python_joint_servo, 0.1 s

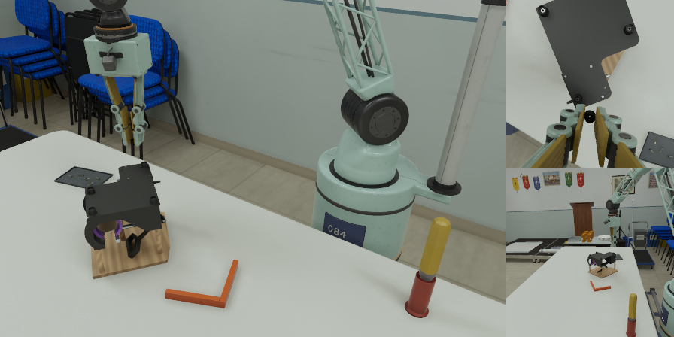R joints 46 19 113 -1 49 110, 467 -457 1010, -2 1 -100, 41 -91 -2, 16. Torso joints 6. Base. Camera 1098 312 1461, -73 -47 -49, -55 83 2
arm.servo_j([0.803, 0.340, 1.969, -0.012, 0.850, 1.921])
arm.gripper.move(0.016)
torso.move(0.006)
base.move(0.000, 0.000, 0.000)

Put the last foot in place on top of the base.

arm.servo_j([0.789, 0.379, 1.937, 0.008, 0.823, 1.999])
arm.gripper.move(0.009)
